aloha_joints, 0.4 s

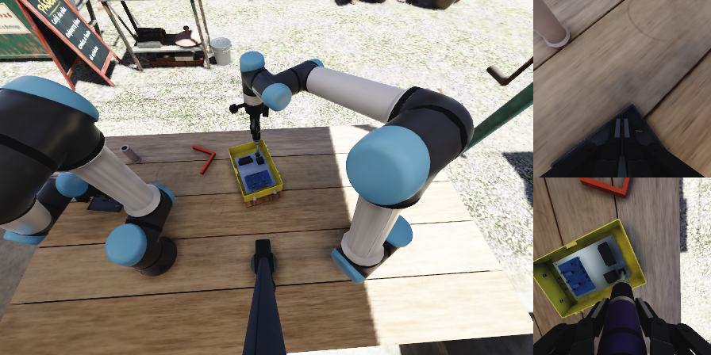R joints 31 17 89 106 90 -50, 504 3 221, 0 0 -100, 99 -15 0, 44. L joints -77 -2 143 130 71 -123, 333 652 42, 28 -26 -93, -69 -72 -1, 2. Camera -94 -4 847, 50 -3 -87, -6 -100 0
[-1.346, -0.027, 2.490, 2.269, 1.236, -2.144, 0.02, 0.541, 0.292, 1.558, 1.848, 1.570, -0.881, 0.52]

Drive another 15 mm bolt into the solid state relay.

[-1.345, -0.027, 2.490, 2.269, 1.236, -2.144, 0.00, 0.541, 0.295, 1.568, 1.862, 1.570, -0.881, 0.41]
